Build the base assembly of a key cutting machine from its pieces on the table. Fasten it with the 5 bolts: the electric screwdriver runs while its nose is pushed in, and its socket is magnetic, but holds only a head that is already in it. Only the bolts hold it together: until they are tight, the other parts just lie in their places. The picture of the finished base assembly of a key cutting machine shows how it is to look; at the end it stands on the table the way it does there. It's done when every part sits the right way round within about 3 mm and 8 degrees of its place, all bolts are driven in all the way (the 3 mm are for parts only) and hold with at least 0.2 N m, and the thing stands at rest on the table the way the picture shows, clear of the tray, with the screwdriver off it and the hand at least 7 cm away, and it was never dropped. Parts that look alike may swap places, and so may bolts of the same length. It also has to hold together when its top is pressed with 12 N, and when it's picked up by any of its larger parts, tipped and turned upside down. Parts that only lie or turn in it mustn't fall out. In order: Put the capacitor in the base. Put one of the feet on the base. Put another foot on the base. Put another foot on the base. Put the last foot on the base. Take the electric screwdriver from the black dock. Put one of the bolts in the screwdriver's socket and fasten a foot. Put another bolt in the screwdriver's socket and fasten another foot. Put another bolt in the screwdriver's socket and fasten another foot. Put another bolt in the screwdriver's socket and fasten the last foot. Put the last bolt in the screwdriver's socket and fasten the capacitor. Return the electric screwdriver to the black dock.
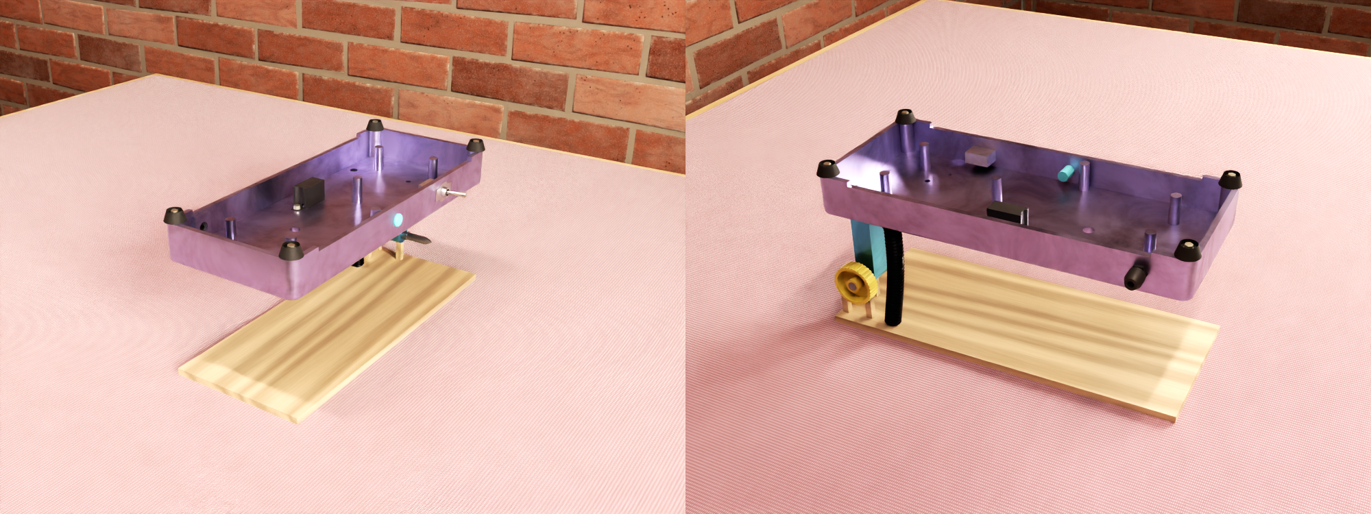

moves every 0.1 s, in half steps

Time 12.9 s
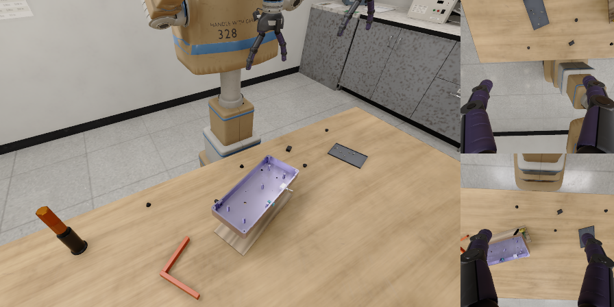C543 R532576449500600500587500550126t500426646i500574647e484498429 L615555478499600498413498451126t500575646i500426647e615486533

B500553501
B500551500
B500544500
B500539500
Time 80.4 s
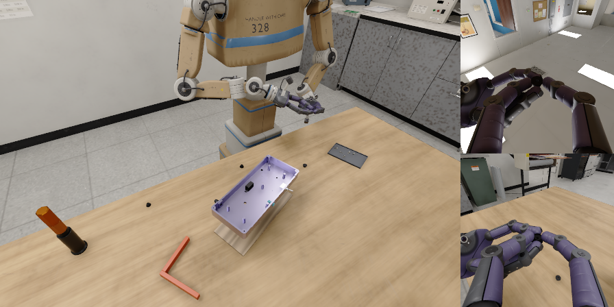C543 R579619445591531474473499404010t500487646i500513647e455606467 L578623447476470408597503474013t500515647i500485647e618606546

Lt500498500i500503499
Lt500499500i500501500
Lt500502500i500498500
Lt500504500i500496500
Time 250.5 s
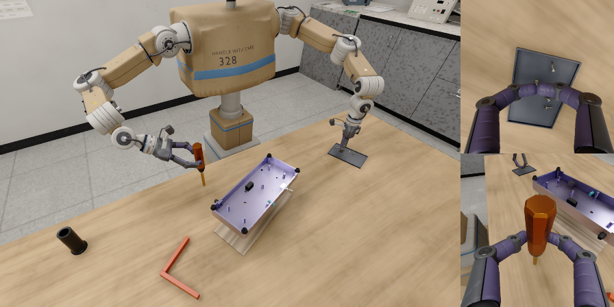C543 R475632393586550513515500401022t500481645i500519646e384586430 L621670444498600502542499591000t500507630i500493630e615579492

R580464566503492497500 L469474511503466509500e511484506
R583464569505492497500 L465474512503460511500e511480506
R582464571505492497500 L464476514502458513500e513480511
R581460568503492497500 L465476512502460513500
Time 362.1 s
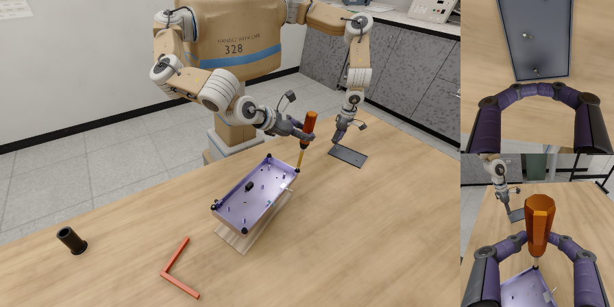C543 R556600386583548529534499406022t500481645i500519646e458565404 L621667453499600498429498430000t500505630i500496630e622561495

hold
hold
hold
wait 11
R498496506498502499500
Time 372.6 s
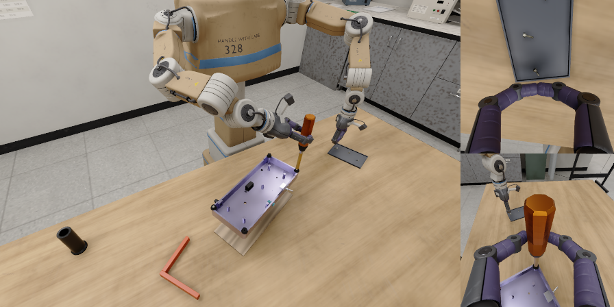C543 R556603387583548528533499406022t500481645i500519646e457568404 L621667453499600498429498430000t500505630i500496630e622562495

hold
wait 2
R496496505
hold
R496498505
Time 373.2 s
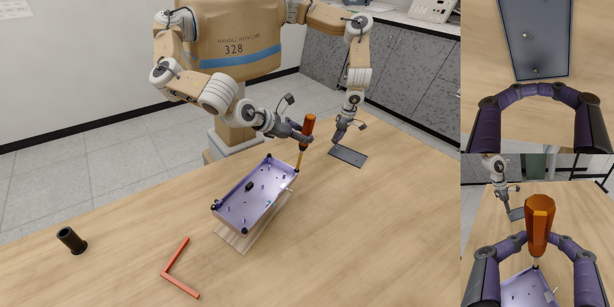C543 R556603387583548528533499406022t500481645i500519646e457568404 L621667453499600498429498430000t500505630i500496630e622561495

R497500503
R497502503
hold
hold
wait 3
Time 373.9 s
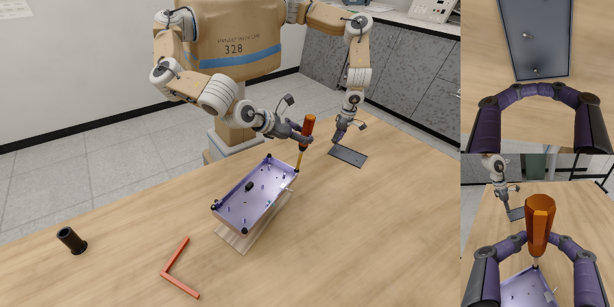C543 R556603386583548528533498406022t500481645i500519646e458568404 L621667453499600498429498430000t500505630i500496630e622562495

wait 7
R498498506
R498496506
R496494505
R497492503
hold
hold
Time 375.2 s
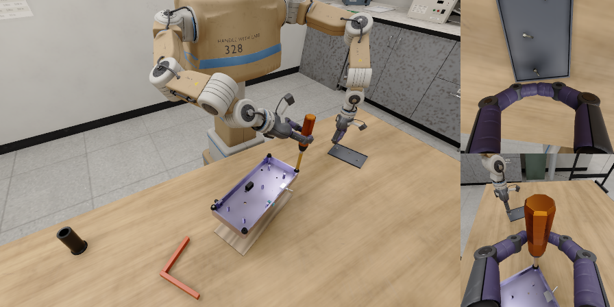C543 R556603386583548528533499406022t500481645i500519646e457567404 L621667453499600498429498430000t500505630i500496630e622561495

R498496506
R498498506
R498500506
R497500503
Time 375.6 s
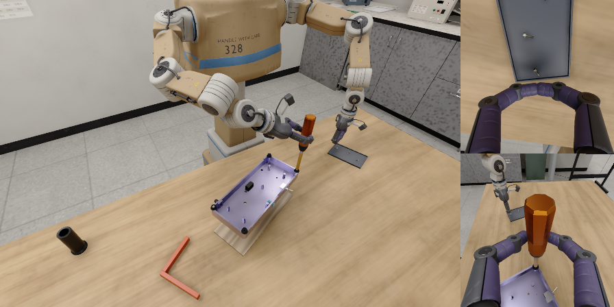C543 R556603386583548528533498406022t500481645i500519646e457568404 L621667453499600498429498430000t500505630i500496630e622561495

hold
hold
R498500506
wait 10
R498498506
R498496506
R498494506
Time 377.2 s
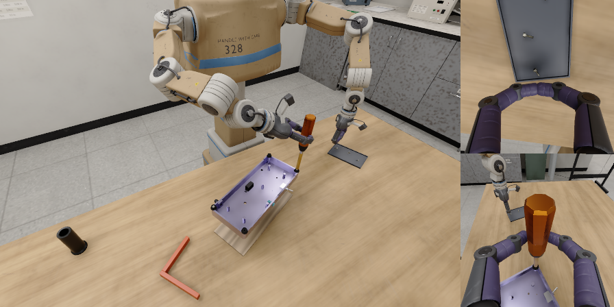C543 R556603386583548528533499406022t500481645i500519646e458568404 L621667453499600498429498430000t500505630i500496630e622562495

R501492504
hold
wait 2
R496496505
hold
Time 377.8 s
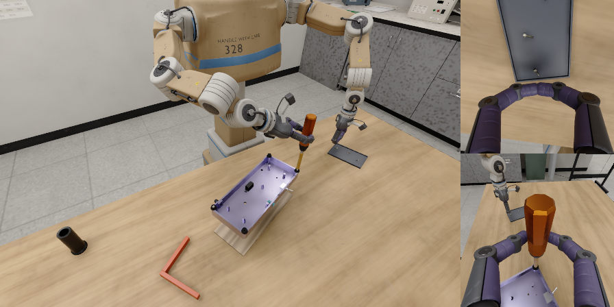C543 R556603386583548528533499406022t500481645i500519646e458567404 L621667453499600498429498430000t500505630i500496630e622561495

R496498505
hold
R496500505
hold
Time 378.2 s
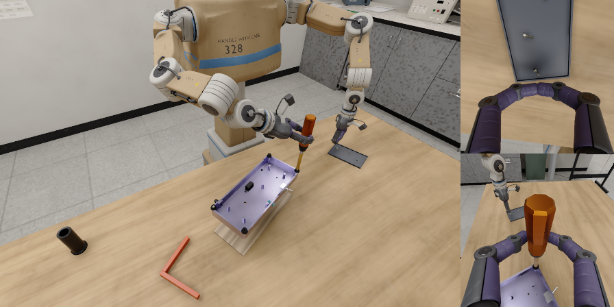C543 R556603386583548528533498406022t500481645i500519646e458568404 L621667453499600498429498430000t500505630i500496630e622561495

hold
hold
Rt500527487
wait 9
R499498504
R499500504
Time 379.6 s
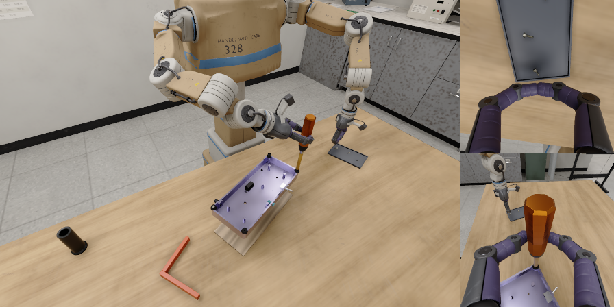C543 R556603386583548528533499406022t500481645i500519646e458568404 L621667453499600498429498430000t500505630i500496630e622562495

R498502506
R498506506
R497508503
R497510503
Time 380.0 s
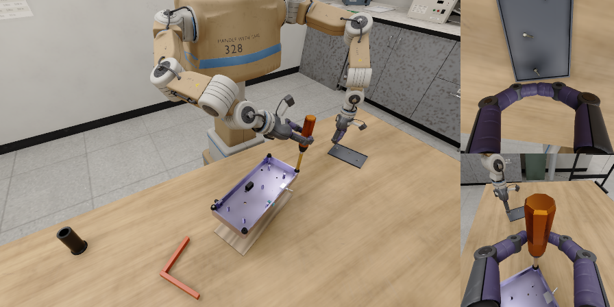C543 R556604386583548528533498406022t500481645i500519646e458568404 L621667453499600498429498430000t500505630i500496630e622562495

hold
R498508506
hold
R498508506
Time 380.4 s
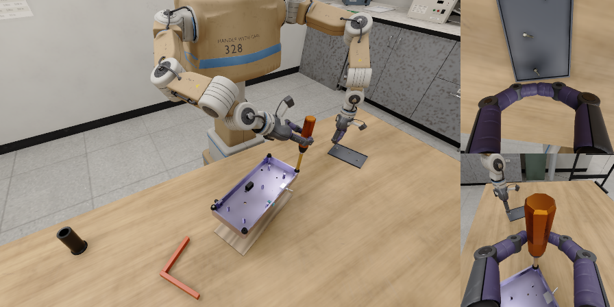C543 R556604386583548528533498406022t500481645i500519646e458568404 L621667453499600498429498430000t500505630i500496630e622562495

hold
hold
hold
R496508505
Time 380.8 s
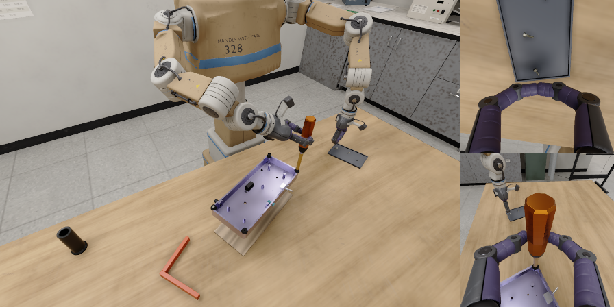C543 R556605386583547528533498406022t500481645i500519646e458568404 L621667453499600498429498430000t500505630i500496630e622562495

hold
hold
hold
hold
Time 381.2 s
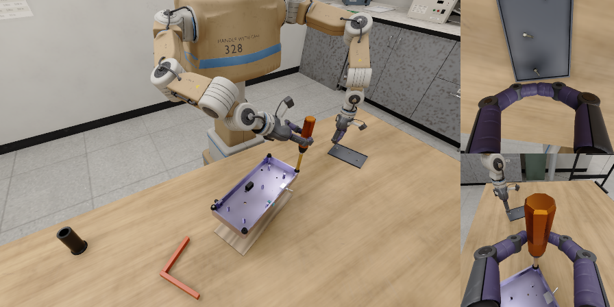C543 R556605386583547528533498406022t500481645i500519646e458568404 L621667453499600498429498430000t500505630i500496630e622562495

R499508504
hold
R496508505
R496508505
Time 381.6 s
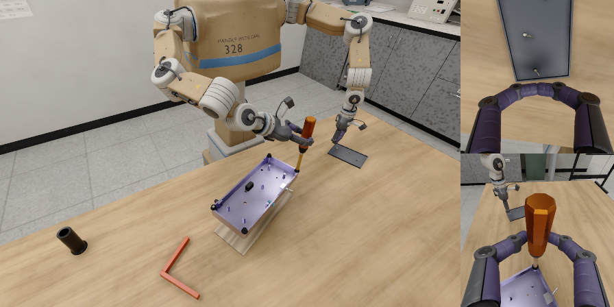C543 R556605386583547528533498406022t500481645i500519646e458568404 L621667453499600498429498430000t500505630i500496630e622562495

hold
hold
hold
R498508506
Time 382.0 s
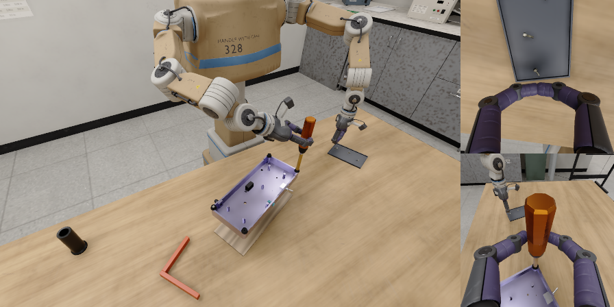C543 R556605386583547528533498406022t500481645i500519646e458568404 L621667453499600498429498430000t500505630i500496630e622562495

hold
R496508505
hold
R497510503
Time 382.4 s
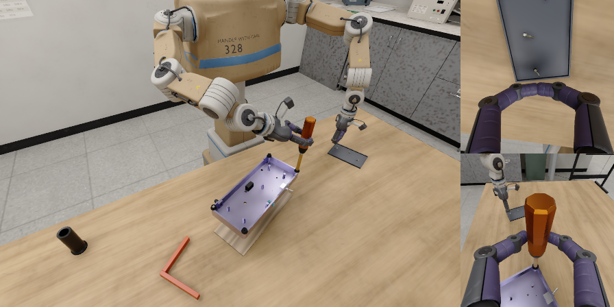C543 R556605386583547528533498406022t500481645i500519646e458569404 L621667453499600498429498430000t500505630i500496630e622562495

hold
hold
R496510505
hold
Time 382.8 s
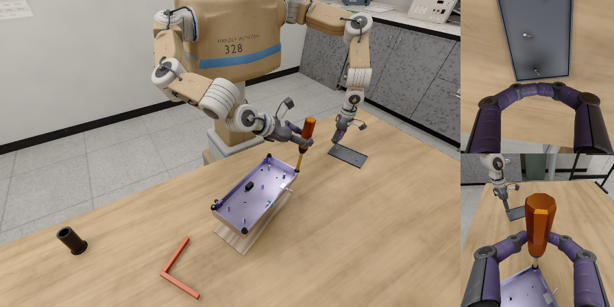C543 R556605386583547528533498406022t500481645i500519646e459568404 L621667453499600498429498430000t500505630i500496630e622562495

hold
hold
hold
hold
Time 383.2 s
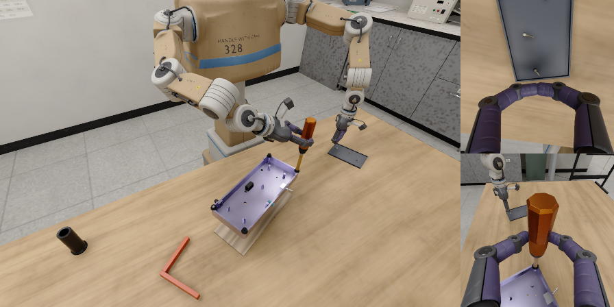C543 R556606386583547529534498406022t500483644i500522647e459568404 L621667453499600498429498430000t500505630i500496630e622562495

Rt500524489i500458475
Ri500457475
Ri500459477
Ri500460477
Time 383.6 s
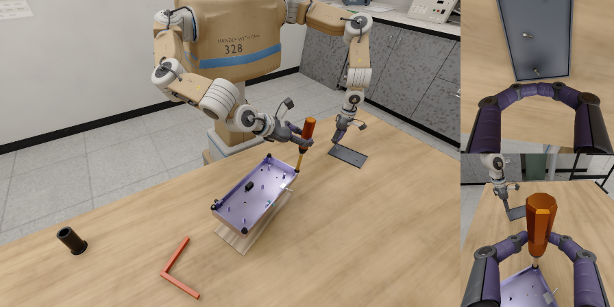C543 R556606386583547528533498406022t500482645i500520646e459569404 L621667453499600498429498430000t500505630i500496630e622562495

hold
hold
hold
hold
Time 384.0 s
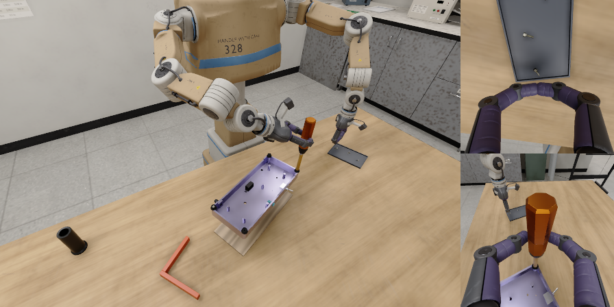C543 R556606386583547528533498406022t500482645i500520646e459569404 L621667453499600498429498430000t500505630i500496630e622562495

hold
hold
R496508505
R496504505
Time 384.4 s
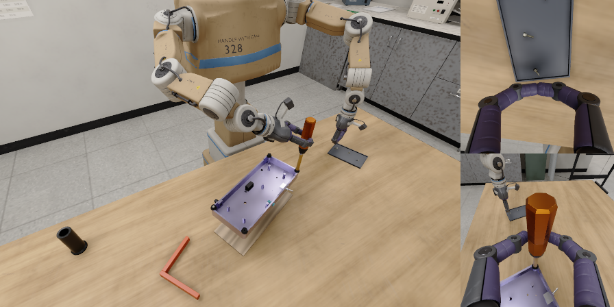C543 R556606386583547528533498406022t500482645i500520646e458569404 L621667453499600498429498430000t500505630i500496630e622562495

R496498505
R498490506
R498482506
R498472506 L499496502
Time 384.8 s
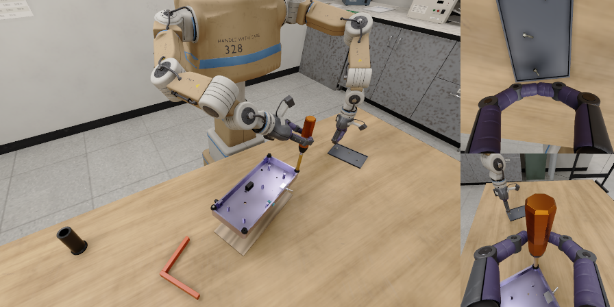C543 R556604386583548528533499406022t500481645i500520646e458568404 L621667453499600498429498430000t500505630i500496630e622562495

R498462506
R496462505
R496468505e501480496
R496480505
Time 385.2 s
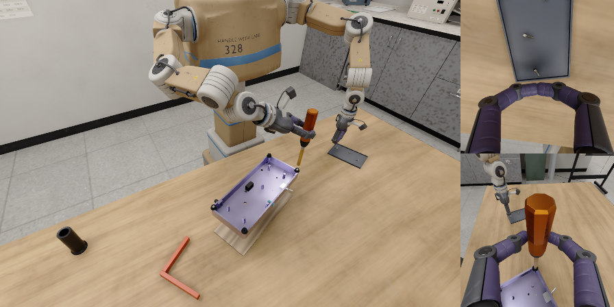C543 R556598386583548528533499406022t500481645i500520646e457565404 L621667453500600498429498430000t500505630i500496630e622561495

hold
hold
hold
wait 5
Ri500460476
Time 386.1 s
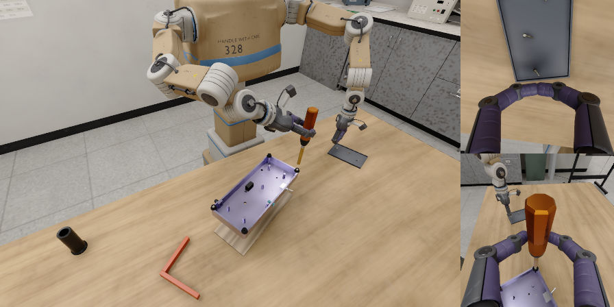C543 R556597386583548528533499406022t500481645i500520646e457565403 L621667453499600498429498430000t500505630i500496630e622562495

hold
hold
Ri500460477
Rt500527487
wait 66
Ri500460476
hold
hold
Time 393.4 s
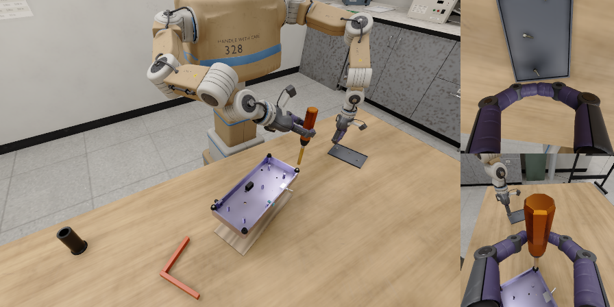C543 R556597386583548528533499406022t500481645i500520646e457565403 L621667453499600498429498430000t500505630i500496630e622562495

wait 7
L499500504500498500500
L499512502500486500500
L497524501500472500500
Rt500526488 L497530501500464500500
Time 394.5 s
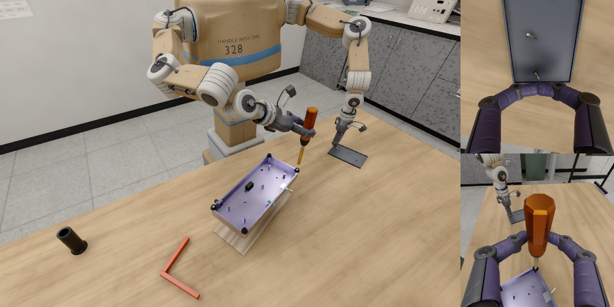C543 R556597386583548528533499406022t500481645i500520646e457565403 L621671453500600498438498421000t500505630i500496630e621564494

L497530501500466500500
L499518502500478500500
Rt500527487
Ri500461477
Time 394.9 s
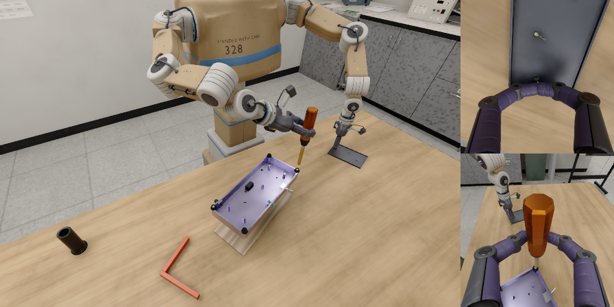C543 R556597386583548528533499406022t500481646i500519646e457565403 L621675453500600498450498414000t500505630i500496630e619569494

L497496503
hold
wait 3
L499500504
L499502504
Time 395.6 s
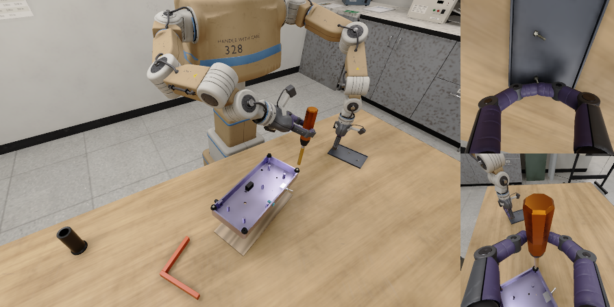C543 R556597386583548528533499406022t500481645i500519646e457565403 L621675453500600498449498414000t500505630i500496630e619569494

L499504504
L497504501
L497506501
L499496504
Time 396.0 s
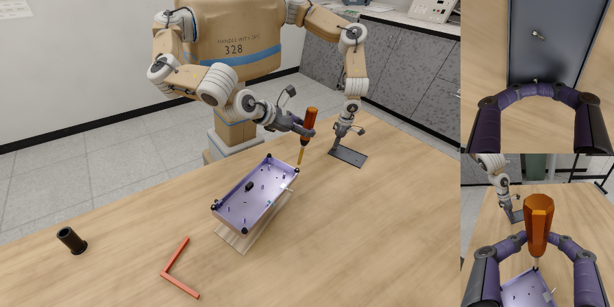C543 R556597386583548528533498406022t500481645i500519646e457565403 L621676453500600498449498414000t500505629i500495630e619570494

hold
hold
L499498502
hold
hold
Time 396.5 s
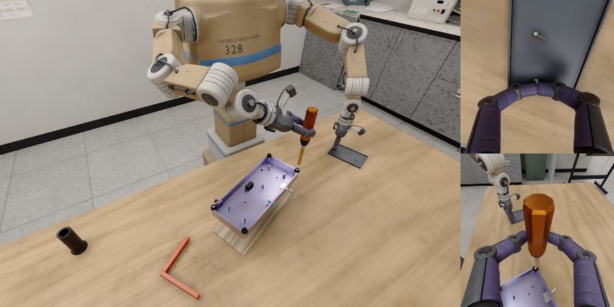C543 R556597386583548528533499406022t500481645i500519646e457565403 L621676453500600498449498414000t500505630i500495630e619570494

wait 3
L499496502
hold
L504496499
L509496497
L512496495
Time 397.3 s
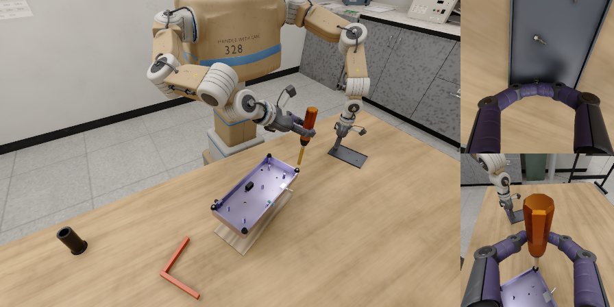C543 R556597386583548528533499406022t500481645i500519646e457565403 L622676452500600498449498414000t500505630i500495630e618570493

L512496495
L509494497
L507490498
L502482501
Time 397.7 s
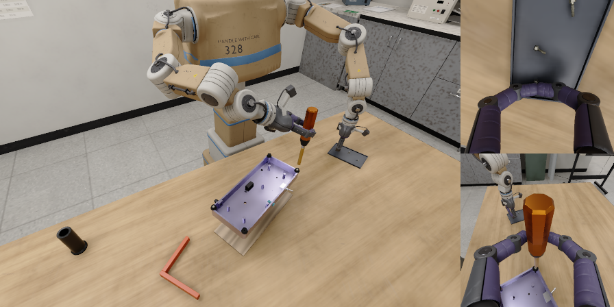C543 R556597386583548528533499406022t500481645i500519646e457565403 L624675451500600498449498414000t500505630i500495630e617570493

L499476502500498500500
L497470503500496500500t500501499i500500499
L497468503500496500500t500506500i500494500
L497474501500496500500t500510501i500490501
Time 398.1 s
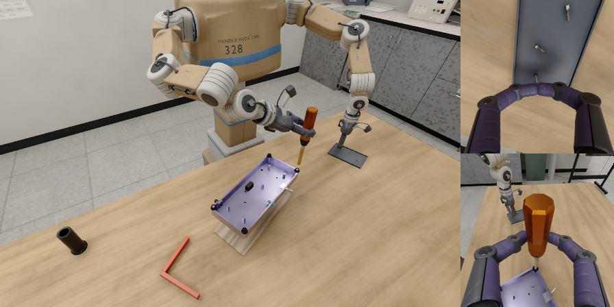C543 R556597386583548528533499406022t500481645i500519646e457565403 L624670450500600498451498413000t500507630i500494630e620566494

L499482502t500508501i500491501
hold
hold
hold
hold
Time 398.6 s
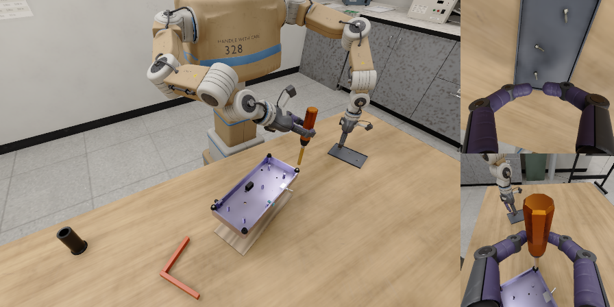C543 R556597386583548528533499406022t500481645i500519646e457565403 L624668450500600498452498412013t500515631i500486631e620565494

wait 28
Ri500461478
hold
hold
hold
hold
hold
hold
hold
hold
hold
hold
hold
hold
hold
hold
hold
hold
hold
hold
hold
hold
L499498504498498499500
L497506503497494497500
L496516505496492492500
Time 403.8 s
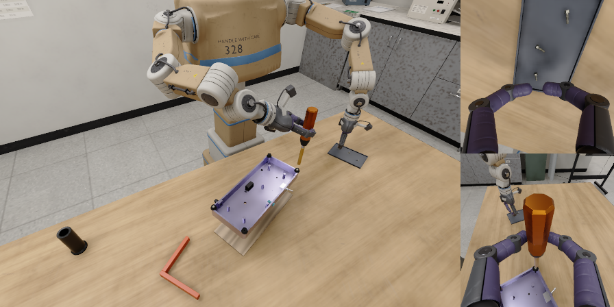C543 R556597386583548528533499406022t500481645i500519646e457565403 L624669450501600497454498411013t500515631i500486631e620565494

L496526507497490491500
L496528507497490491500
L496520505496492494500
L497512503
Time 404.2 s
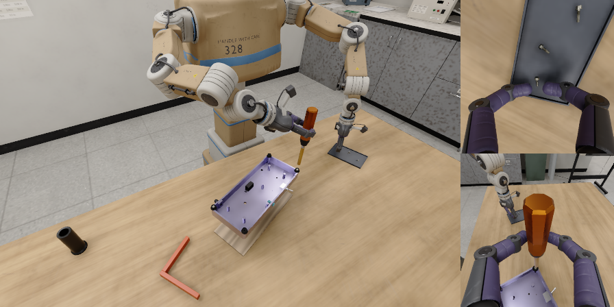C543 R556597386583548528533499406022t500481645i500519646e457565403 L624675451507600495460498409013t500515631i500486631e620569494

hold
hold
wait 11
L499500504
L499504502502498501500
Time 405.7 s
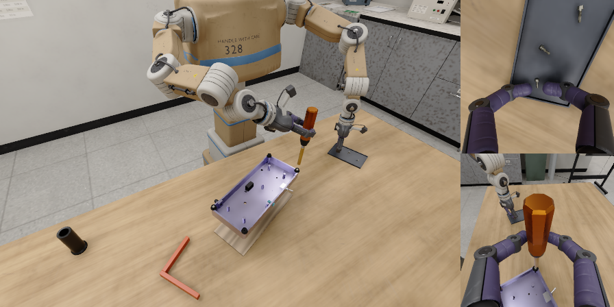C543 R556597386583548528533499406022t500481645i500519646e457565403 L624676451507600495460498408013t500515631i500486631e619570495

L499504502
hold
L499500504
hold
L499500504
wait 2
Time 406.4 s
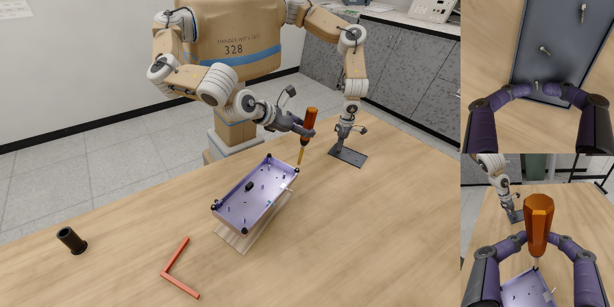C543 R556597386583548528533499406022t500481645i500519646e457565403 L624677451506600495461498408013t500515630i500486631e618571494

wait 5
Lt500499500
Lt500497499i500504498
L499498504t500495498i500507497
Li500508496
Lt500496498i500506497
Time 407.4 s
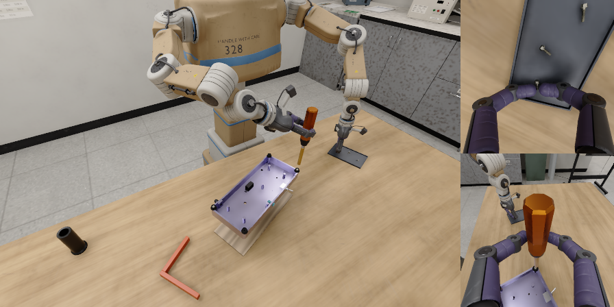C543 R556597386583548528533499406022t500481645i500519646e457565403 L624677451506600495460498408002t500510628i500492627e618571494

Lt500502502i500497503
hold
Li500495503
Lt500502501
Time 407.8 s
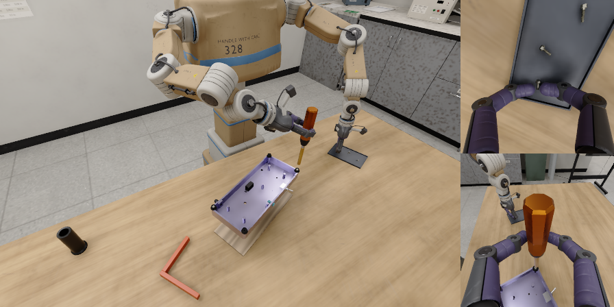C543 R556597386583548528533499406022t500481645i500519646e457565403 L624677451506600495461498408006t500512630i500489630e618571494

Li500498501
Rt500528486 Lt500502501
hold
hold
Li500499500
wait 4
Lt500500501i500501500
Lt500499500i500502499
Lt500497498i500505497
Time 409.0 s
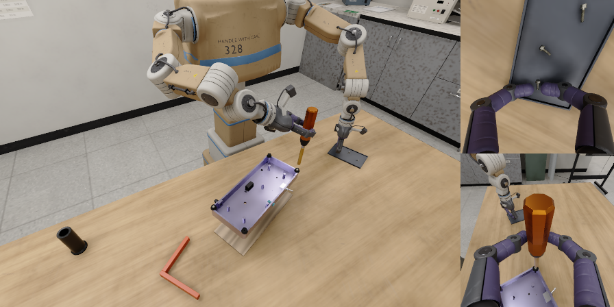C543 R556597386583548528533499406022t500481645i500519646e457565403 L624677451506600495461498408008t500512630i500488630e618571494

Lt500495497i500508496
hold
Lt500497499
Lt500497499i500503499
